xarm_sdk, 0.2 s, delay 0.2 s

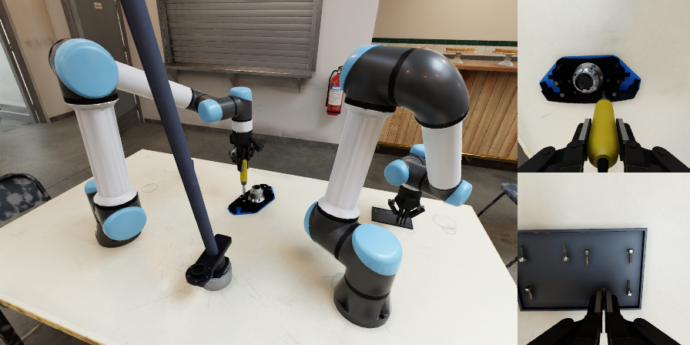R 465 -555 29, 0 0 -100, -3 -100 0, 2. L 398 67 184, 1 -1 -100, -94 35 -1, 29. Camera -506 -308 682, 83 28 -48, 33 -94 1
right.set_servo_cartesian([465.1, -554.9, 28.8, -180.0, -0.2, -1.9])
right.set_gripper_position(22)
left.set_servo_cartesian([397.9, 66.8, 183.9, -179.2, -0.1, -110.2])
left.set_gripper_position(289)

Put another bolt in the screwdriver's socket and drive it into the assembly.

right.set_servo_cartesian([465.6, -545.5, 58.4, -178.0, 1.0, 2.1])
right.set_gripper_position(9)
left.set_servo_cartesian([397.7, 66.9, 179.9, -178.9, -0.2, -110.2])
left.set_gripper_position(195)
